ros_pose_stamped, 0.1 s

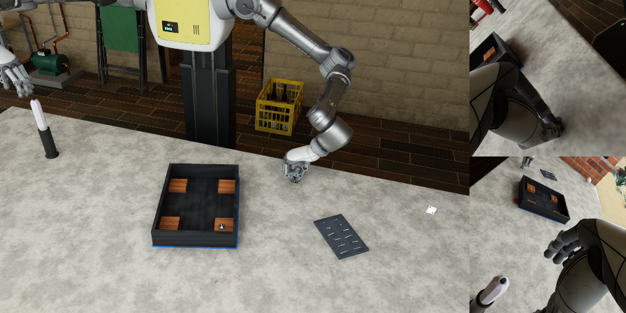R 586 -367 293, 0 0 -100, 17 98 0, 79, tips 11 4 134, 25 98 136, 6 99 136, -11 99 131. L 409 513 17, 0 0 -100, -8 100 0, 0, tips 17 -42 135, 17 -60 136, 7 -47 80, -11 -43 71. Base. Camera 1455 643 863, -77 -25 -59, -31 95 0
right_pose: {position: {x: 0.5861, y: -0.3666, z: 0.2934}, orientation: {x: 0.087, y: 0.996, z: 0.001, w: 0.002}}
right_gripper: {position: 0.0787}
right_thumb: {thumb_x: 0.0109, thumb_y: 0.0036, thumb_z: 0.1338}
right_index: {index_x: 0.0249, index_y: 0.0984, index_z: 0.1356}
right_middle: {middle_x: 0.0061, middle_y: 0.0987, middle_z: 0.1356}
right_ring: {ring_x: -0.0111, ring_y: 0.0991, ring_z: 0.1312}
left_pose: {position: {x: 0.4093, y: 0.5126, z: 0.0168}, orientation: {x: -0.041, y: 0.999, z: 0.001, w: 0.001}}
left_gripper: {position: 0.0000}
left_thumb: {thumb_x: 0.0170, thumb_y: -0.0415, thumb_z: 0.1348}
left_index: {index_x: 0.0174, index_y: -0.0596, index_z: 0.1363}
left_middle: {middle_x: 0.0067, middle_y: -0.0470, middle_z: 0.0799}
left_ring: {ring_x: -0.0110, ring_y: -0.0431, ring_z: 0.0707}
base: {forward: 0.0000, left: 0.0000, turn_left: 0.000}

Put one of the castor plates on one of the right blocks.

right_pose: {position: {x: 0.5861, y: -0.3662, z: 0.2935}, orientation: {x: 0.087, y: 0.996, z: 0.001, w: 0.002}}
right_gripper: {position: 0.0788}
right_thumb: {thumb_x: 0.0104, thumb_y: 0.0035, thumb_z: 0.1337}
right_index: {index_x: 0.0249, index_y: 0.0981, index_z: 0.1356}
right_middle: {middle_x: 0.0061, middle_y: 0.0989, middle_z: 0.1356}
right_ring: {ring_x: -0.0111, ring_y: 0.0993, ring_z: 0.1312}
left_pose: {position: {x: 0.4093, y: 0.5125, z: 0.0204}, orientation: {x: -0.041, y: 0.999, z: 0.001, w: 0.001}}
left_thumb: {thumb_x: 0.0177, thumb_y: -0.0446, thumb_z: 0.1345}
left_index: {index_x: 0.0182, index_y: -0.0565, index_z: 0.1356}
left_middle: {middle_x: 0.0067, middle_y: -0.0469, middle_z: 0.0788}
left_ring: {ring_x: -0.0110, ring_y: -0.0431, ring_z: 0.0701}
base: {forward: 0.0000, left: 0.0001, turn_left: 0.000}
